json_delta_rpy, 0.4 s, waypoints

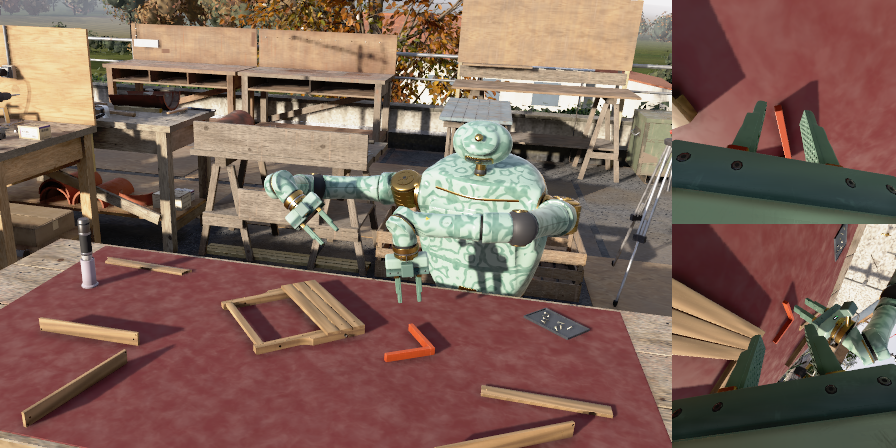R 500 -331 193, 4 82 -57, -49 51 71, 47. L 540 -51 85, -6 13 -99, -42 90 14, 40. Base. Camera 1991 502 826, -83 -45 -33, -49 87 3

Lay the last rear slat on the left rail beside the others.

{"right": {"position": {"x": 27.2, "y": 77.4, "z": 12.1}, "rotation": {"roll": -11.4, "pitch": 11.4, "yaw": -19.5}, "grip": 0.56}, "left": {"position": {"x": 41.0, "y": 73.4, "z": -0.4}, "rotation": {"roll": 0.8, "pitch": -4.7, "yaw": -12.4}}}
